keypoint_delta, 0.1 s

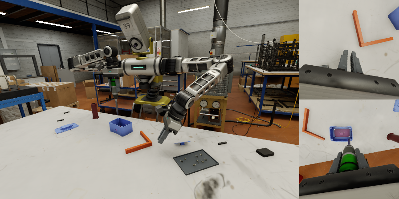R -209 161 792, 0 100 0, -90 0 43, 35. L 33 347 547, -49 87 2, -2 -4 100, 10. Base. Camera 406, -1 28 96, 100 5 0

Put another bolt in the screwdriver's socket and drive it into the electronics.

R500498500491500504509501495 L523492474531517486544518488
